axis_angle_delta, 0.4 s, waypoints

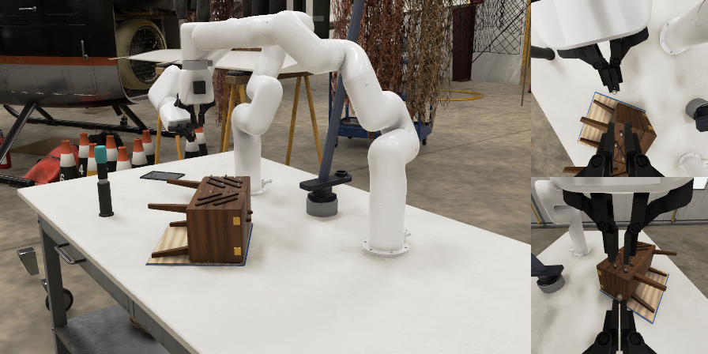R 309 -285 250, 8 92 -38, 100 -8 0, 2. L 316 -214 311, 0 -1 -100, -96 28 0, 12. Camera 1191 1366 635, -56 -78 -27, -81 58 -2

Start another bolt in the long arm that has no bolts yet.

right position: 0.2 1.4 0.0; rotation: -0.27 -0.63 -0.72 0.3; gripper: 0.0
left position: -0.3 -3.3 -0.2; rotation: 0.00 -0.01 1.00 10.9
